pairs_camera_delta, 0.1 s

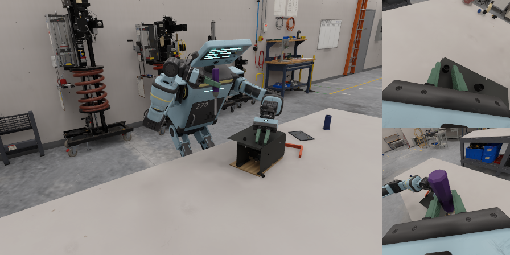R 113 -187 1014, 94 33 8, -4 35 -94, 27. L 329 65 1106, -36 80 -47, -89 -14 44, 28. Base. Camera 624, -4 -94 -35

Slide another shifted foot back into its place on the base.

R: position x=+0 y=-1 z=+0 grip=-27 | L: position x=-4 y=-11 z=-1 rotation rx=+0.5 ry=+0.6 rz=-0.1 grip=+5 | base forward=+0 left=+0 turn_left=+0.0
